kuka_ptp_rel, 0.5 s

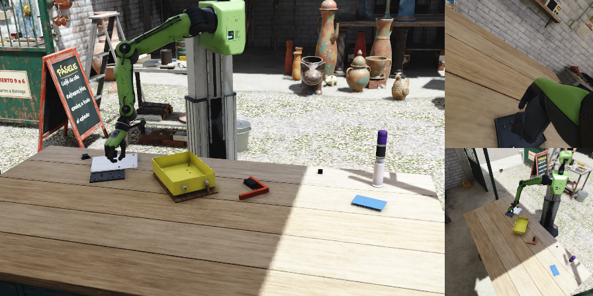R joints -48 64 78 -28 113, 203 -650 835, 4 -5 -100, 47 -88 6, 2, tips 18 34 106, 18 60 108, 6 43 75, -10 40 66. Torso joints 829. Base. Camera 1977 -1188 1590, -80 48 -37, 52 85 -3

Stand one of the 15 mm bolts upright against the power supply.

PTP_REL {A1 7.16, A2 -8.01, A3 -16.97, A4 19.93, A5 -0.10}
